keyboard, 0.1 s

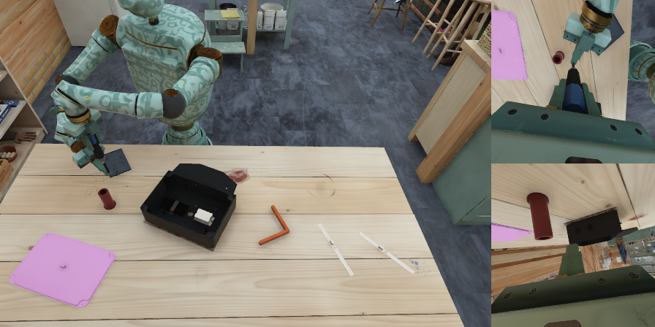R -505 948 751, 71 53 -47, 55 0 83, 0. L -494 775 737, 0 100 4, 43 -3 90, 27. Base. Camera 1083, 3 76 65, 100 -4 0

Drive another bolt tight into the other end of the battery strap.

L> q1 x27
